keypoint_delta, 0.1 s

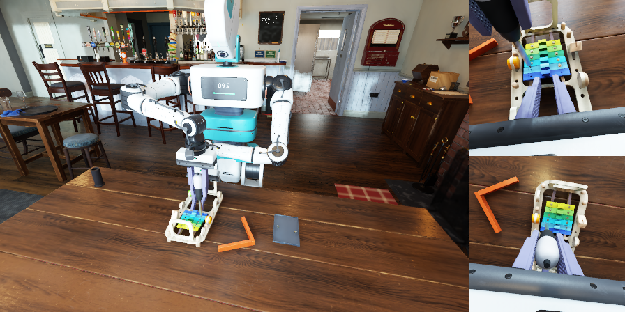R -126 486 677, 0 100 1, -98 0 21, 34. L -148 600 726, -14 76 -63, -98 0 21, 24. Base. Camera 644, 0 45 89, 100 -1 0

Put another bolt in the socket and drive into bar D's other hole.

R501501503490500501509500497 L501502500496500501504500499
